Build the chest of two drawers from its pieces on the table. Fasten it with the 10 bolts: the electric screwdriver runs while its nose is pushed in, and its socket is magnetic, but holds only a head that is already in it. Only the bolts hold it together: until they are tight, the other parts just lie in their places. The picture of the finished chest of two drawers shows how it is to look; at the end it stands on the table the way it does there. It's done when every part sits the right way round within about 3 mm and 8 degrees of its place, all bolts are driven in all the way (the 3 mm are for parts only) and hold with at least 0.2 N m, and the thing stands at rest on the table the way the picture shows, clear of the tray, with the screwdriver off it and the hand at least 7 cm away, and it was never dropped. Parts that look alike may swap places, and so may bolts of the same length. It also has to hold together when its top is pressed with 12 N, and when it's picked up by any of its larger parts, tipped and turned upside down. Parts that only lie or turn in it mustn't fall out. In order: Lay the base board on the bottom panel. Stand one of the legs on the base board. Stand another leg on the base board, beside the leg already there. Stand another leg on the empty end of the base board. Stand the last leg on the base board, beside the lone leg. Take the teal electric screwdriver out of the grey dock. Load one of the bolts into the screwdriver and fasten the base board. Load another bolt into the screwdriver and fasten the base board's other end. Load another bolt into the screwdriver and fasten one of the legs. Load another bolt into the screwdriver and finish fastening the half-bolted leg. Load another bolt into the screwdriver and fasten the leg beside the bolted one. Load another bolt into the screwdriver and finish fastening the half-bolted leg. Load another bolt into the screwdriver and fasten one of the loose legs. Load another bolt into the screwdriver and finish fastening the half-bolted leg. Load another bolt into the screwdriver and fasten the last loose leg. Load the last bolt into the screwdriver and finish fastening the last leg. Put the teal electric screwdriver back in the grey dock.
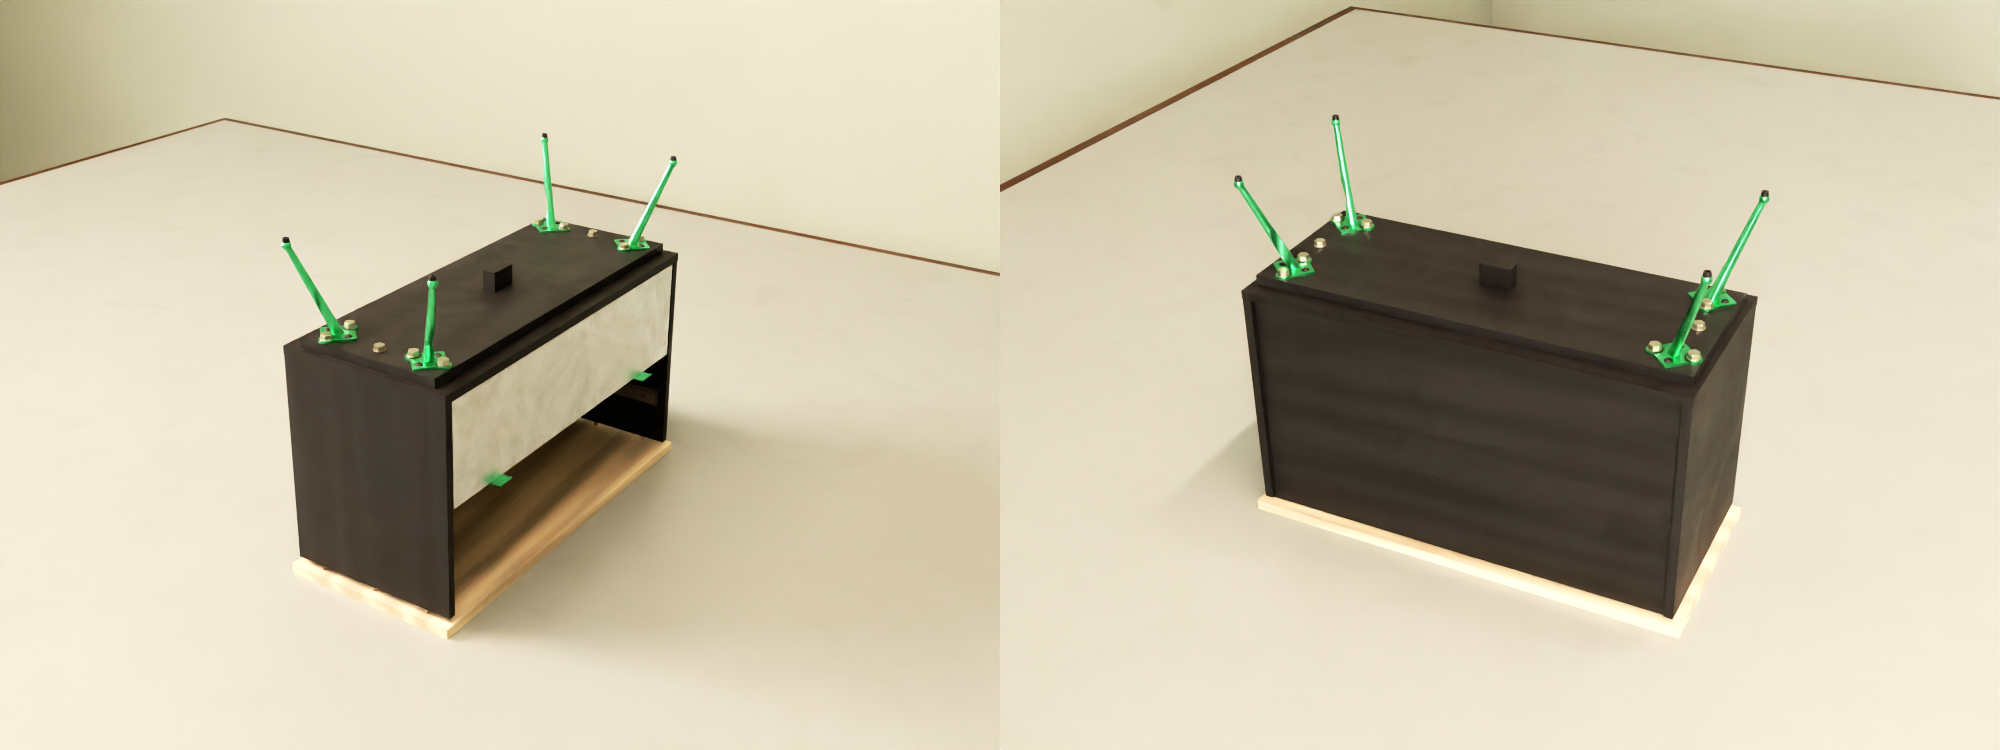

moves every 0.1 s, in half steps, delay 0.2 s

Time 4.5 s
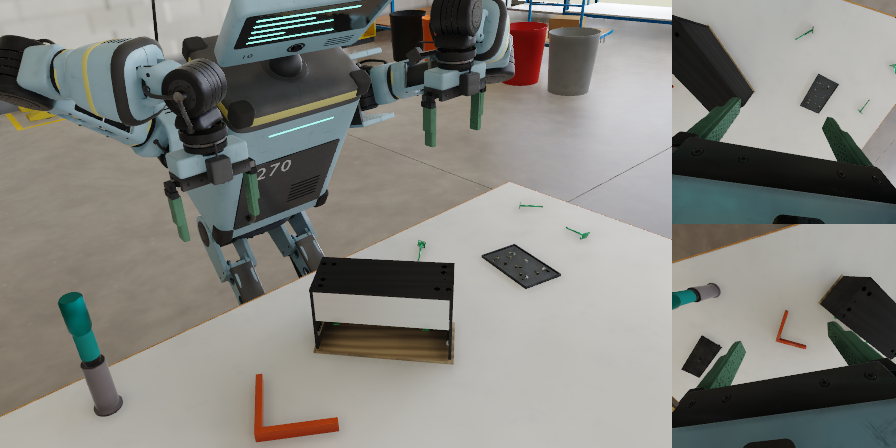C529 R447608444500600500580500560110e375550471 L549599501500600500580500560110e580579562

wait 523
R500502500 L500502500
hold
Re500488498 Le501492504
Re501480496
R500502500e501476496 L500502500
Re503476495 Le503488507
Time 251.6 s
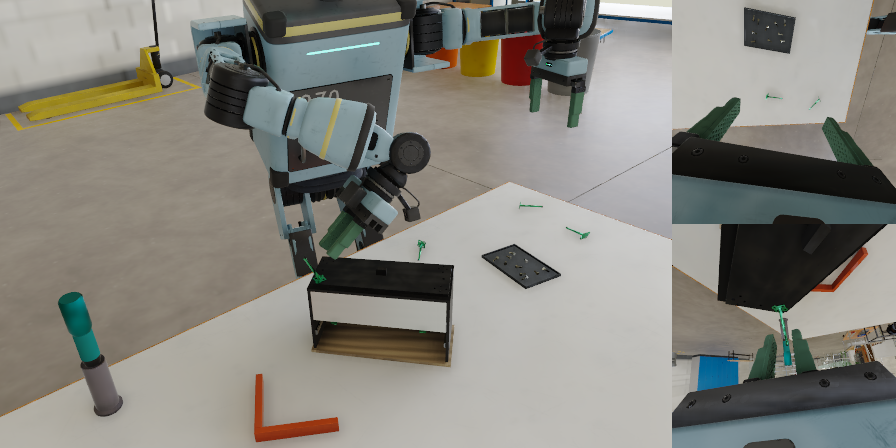C529 R487632458432568473543506410022e453569487 L609607539500600500465500594110e633567611

hold
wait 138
R500500500500500500508
R506500509504498499500e506490501
R516502522511498496500e512482503
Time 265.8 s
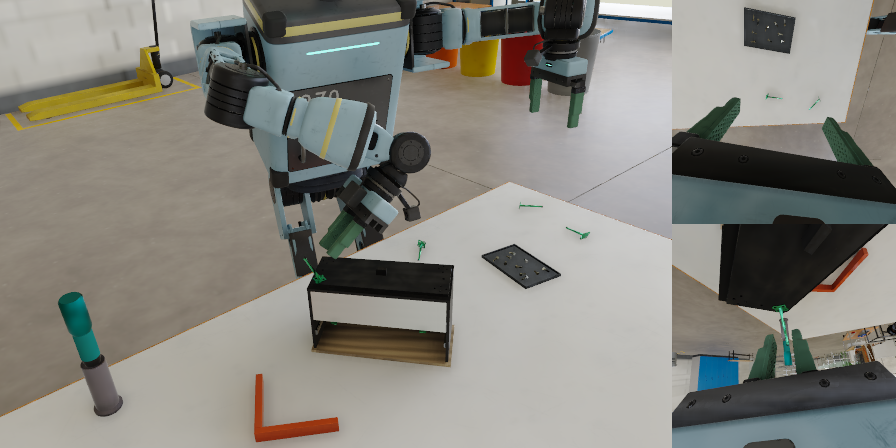C529 R487632458432568473543506410023e453569487 L609608539500600500465500594110e633567611

R532502542522496492500e517474506
R544504563534494487500e523470509
R555502575538492484500e528464514
R562502581541490482500e528472514
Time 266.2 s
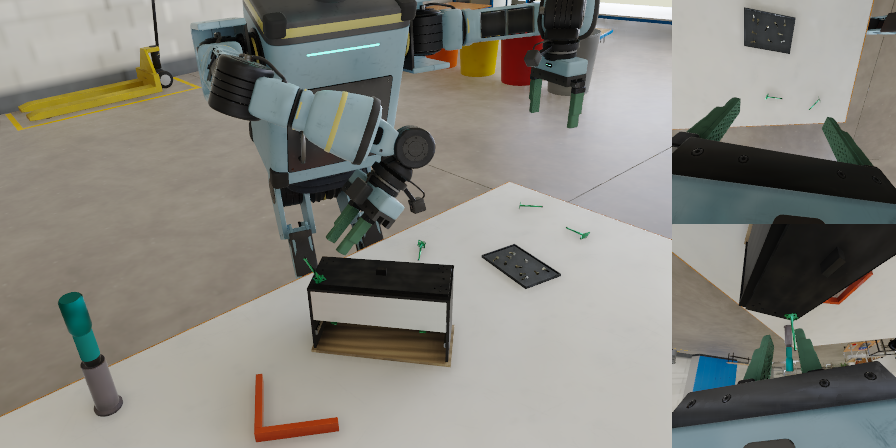C529 R493632467437576482546518413030e456564488 L609607539500600500465500594110e633568611

R562504585541488480500
R562504585540488478500
R562504585538488475500
R561506587538488473500
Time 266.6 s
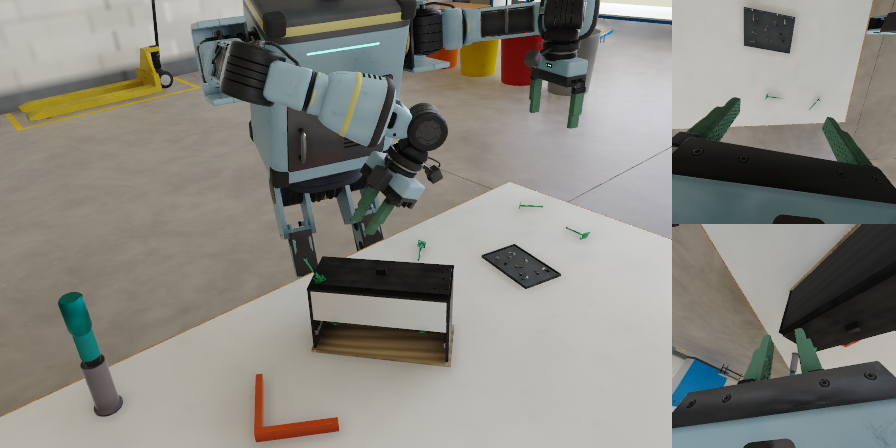C529 R507633485450586501557534426030e461562490 L609608539500600500465500594110e633567611

R562504585536486473500e508520502
R560504584535486471500
R557510580533486470500
R552522572533486468500
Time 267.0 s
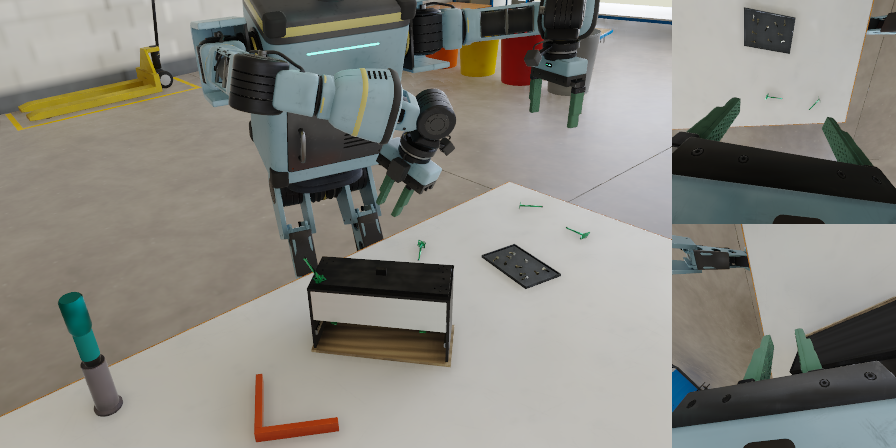C529 R520634504467592521572539443030e463567490 L609608539500600500465500594110e633567611

R545544559531486468500
R534564542530486465500e482580498
R522580531528488463500
R515588526526488463500
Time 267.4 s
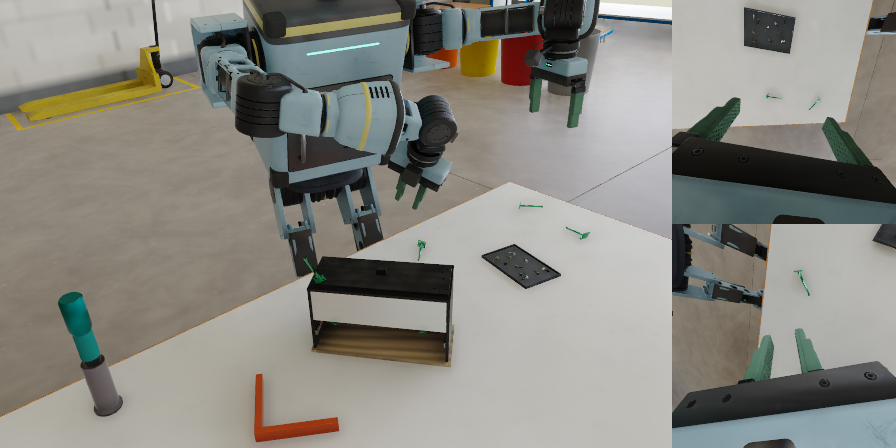C529 R530643517485590540586532460030e462580490 L609608540500600500465500594110e633567611

R517590524522488462500
R522588523521488461500
R520578521517492467500
R515566517514494472500
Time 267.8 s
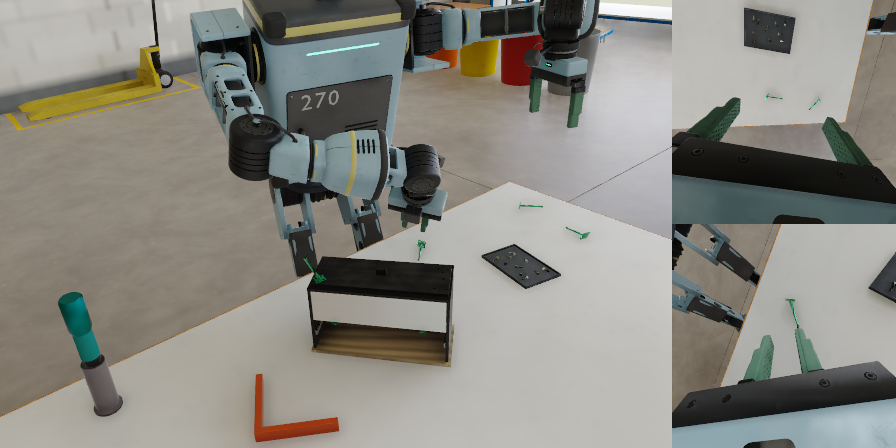C529 R534662522505583556596512473030e456599493 L609607539500600500465500594110e633567611

R509546514508496481500
R506528511
R505512507500500498500
hold
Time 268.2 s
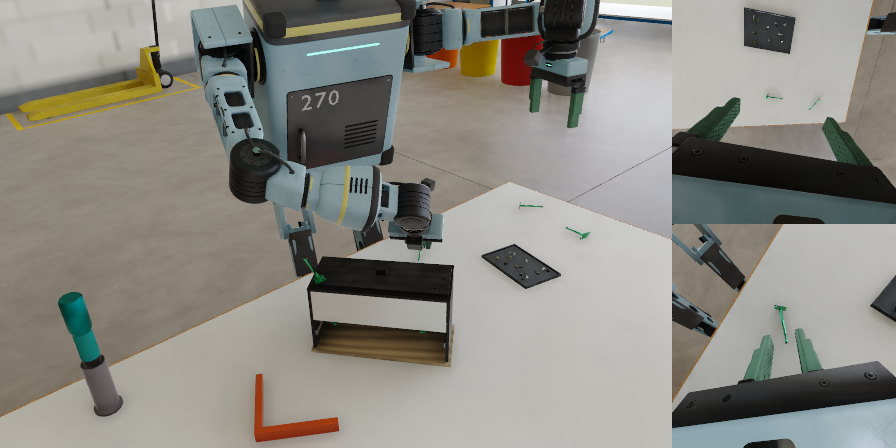C529 R536672526515577562597500477030e454608496 L609607539500600500465500594110e633567611

hold
hold
hold
hold
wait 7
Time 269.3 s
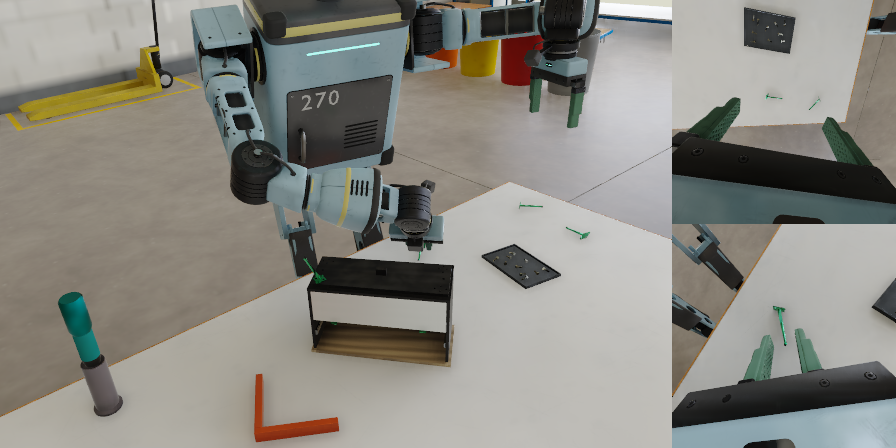C529 R537673526515577562597500477030e455609497 L609608539500600500465500594110e633567611

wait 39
R500500500500500500488
R499504504
R500510508
R501518513
R503522517
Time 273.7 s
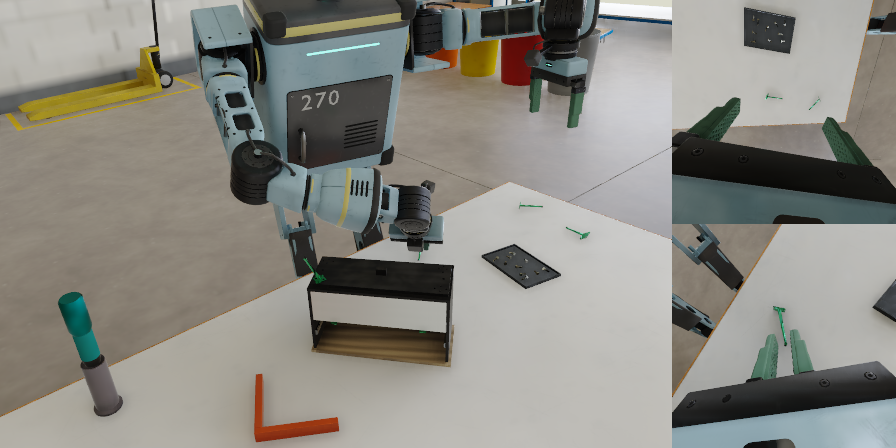C529 R537674527515577562597500477018e455609497 L609608539500600500465500594110e633567611

R502524521
R502520519500502500500
R503516515
R501514513
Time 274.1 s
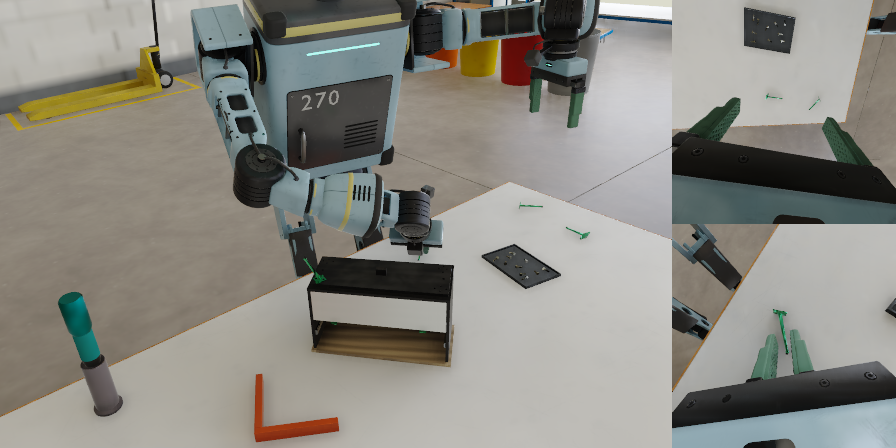C529 R537679531515577562597500476018e455612499 L609608539500600500465500594110e633568611

R500512508
R501508504
hold
R502502502
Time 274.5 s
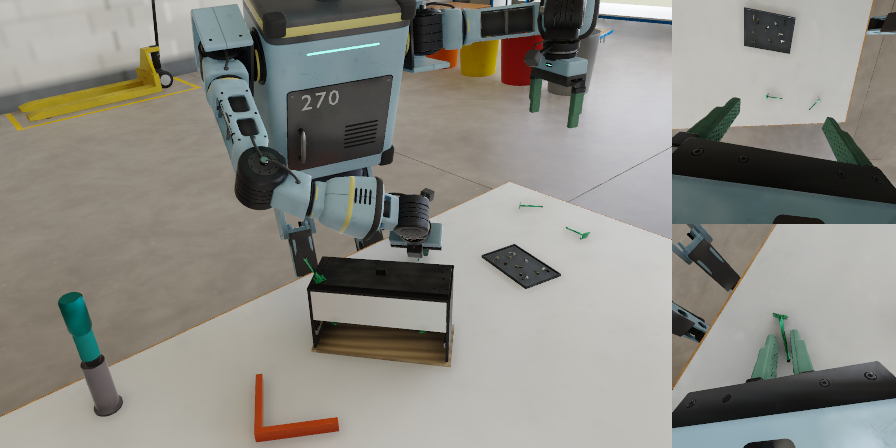C529 R537681532515577562597500476018e456613500 L609607539500600500465500594110e633567611

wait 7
R500502502500500500482
hold
hold
hold
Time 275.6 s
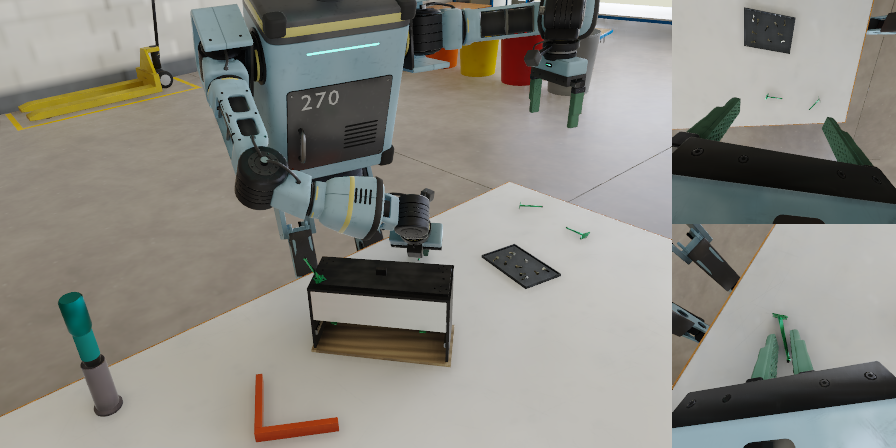C529 R537681533515577562597500476006e456613500 L609608539500600500465500594110e633567611

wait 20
R500496500
R498484500
R498464498
R498446498
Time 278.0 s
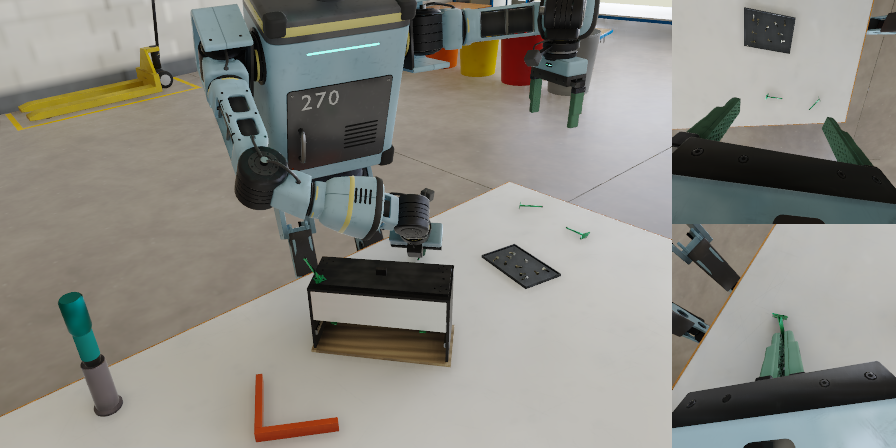C529 R537680533515577562597500476004e456613499 L609608539500600500465500594110e633568611

R498444498
R498452498
R500470500
hold
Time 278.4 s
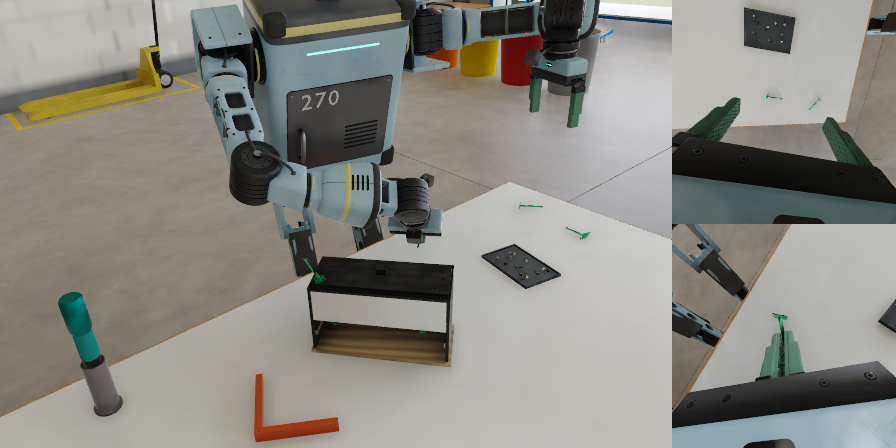C529 R537670532515577562597500476004e453608496 L609607539500600500465500594110e633567611

R500498500
hold
hold
hold
hold
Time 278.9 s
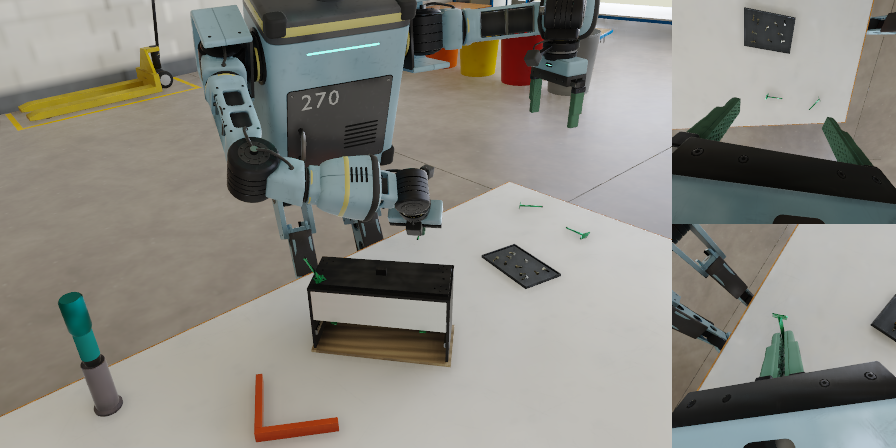C529 R537667532515577562597500476004e453607495 L609608539500600500465500594110e633567611

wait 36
R498500500502502500500
R490496498503510505500
R481492494504520509500
R465486491507536516500e451482481
R453482488509550522500
R444476484513558527500
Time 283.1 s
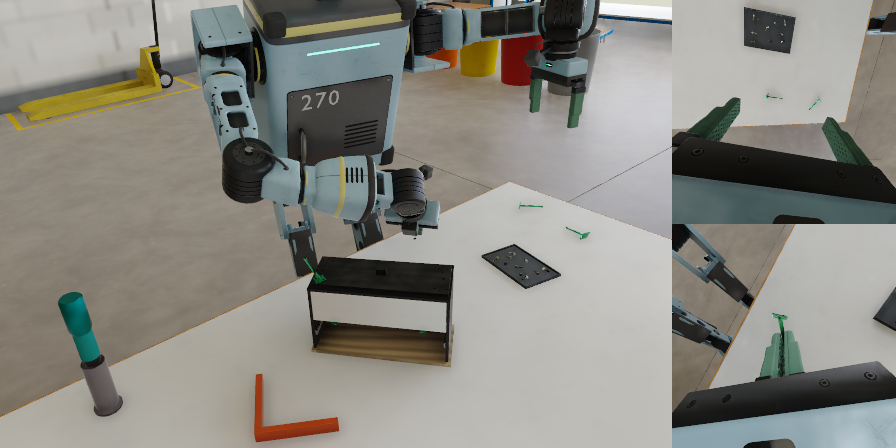C529 R534666531519576562594505465004e447605493 L609608539500600500465500594110e633567611

R440476483518562530500
R445472480520564529500
R447472478522564529500
R453470472524564530500
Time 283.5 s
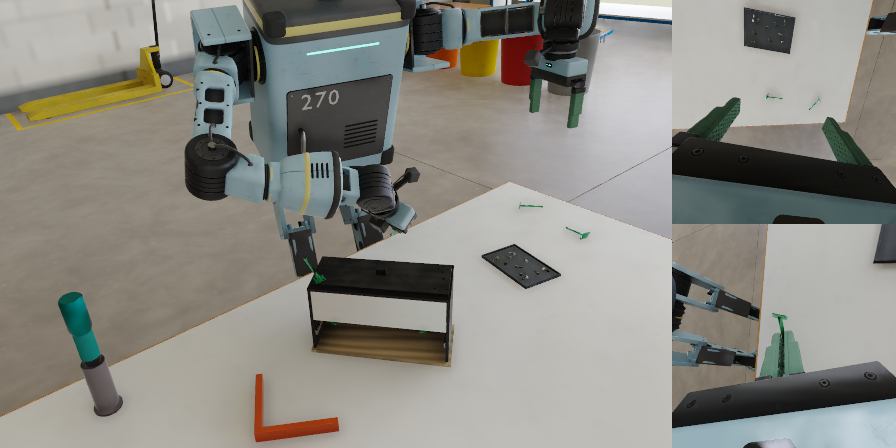C529 R522661528530575559566528430004e428600490 L609608539500600500465500594110e633567611

R457470464527564528500
R458470458527562526500
R457470454529562525500e430470510
R457470454531562525500
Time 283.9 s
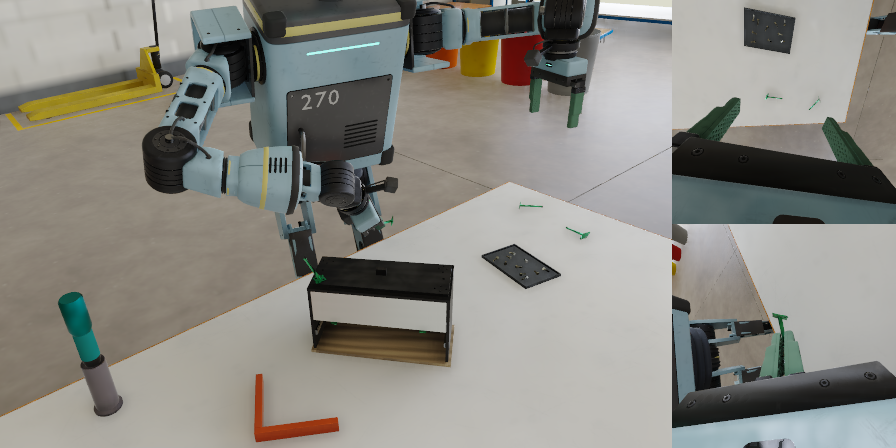C529 R512654521542572555519552417004e412595490 L609608539500600500465500594110e633567611

R459470454534560524500
R457472452536560522500
R456472450538560522500
R458472450541558521500
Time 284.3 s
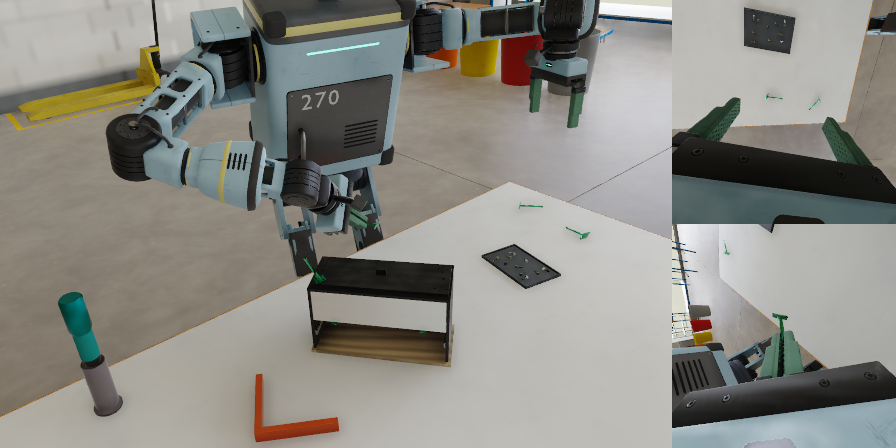C529 R502648511554568549472570434004e397589494 L609608539500600500465500594110e633567611

R461472451543556519500
R462474449543556517500
R466472448545556518500
R475472446548554516500e475478513
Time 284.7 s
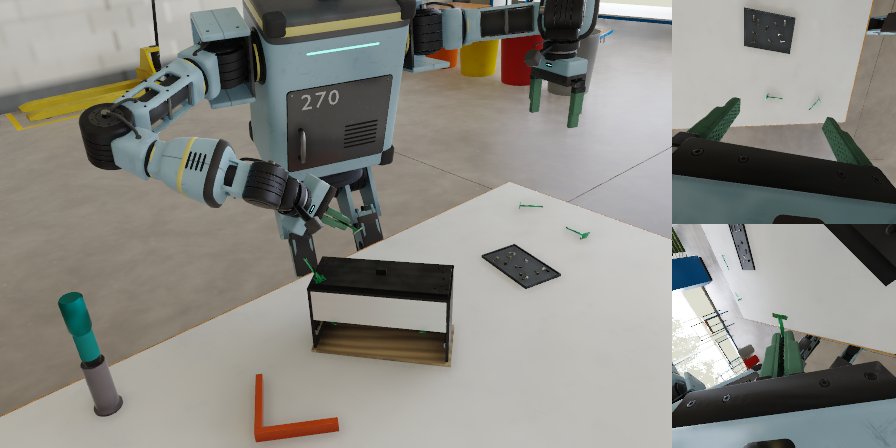C529 R493641500564563544440577478004e386585500 L609608539500600500465500594110e633567611

R482472441548552514500
R483474435548550514500
R479476434550548513500
R482480443547544510500
